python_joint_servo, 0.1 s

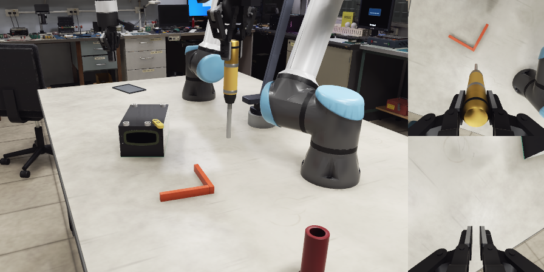R joints -8 -13 118 104 89 32, 451 -331 230, -3 2 -100, 64 77 -1, 10. L joints -24 -31 112 81 89 -91, 359 403 352, 1 -1 -100, -92 -39 0, 30. Camera 755 1112 471, -40 -84 -36, -91 42 1
right.servo_j([-0.134, -0.224, 2.067, 1.819, 1.548, 0.565])
right.gripper.move(0.010)
left.servo_j([-0.415, -0.545, 1.949, 1.406, 1.561, -1.590])
left.gripper.move(0.030)

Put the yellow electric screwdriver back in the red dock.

right.servo_j([-0.136, -0.242, 2.083, 1.838, 1.575, 0.563])
left.servo_j([-0.582, -0.533, 1.943, 1.414, 1.572, -1.818])
left.gripper.move(0.000)
